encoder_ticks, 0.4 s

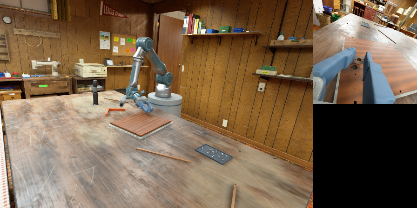R joints -9 41 127 101 67 10, 465 297 819, 10 93 -34, 100 -9 4, 25. Torso joints 54. Base. Camera 1208 1194 1213, -65 -71 -28, -75 66 7
1945,2509,3495,3192,2813,2166,25,54,0,0,2048

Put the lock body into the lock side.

1945,2511,3494,3191,2807,2167,19,54,0,0,2048
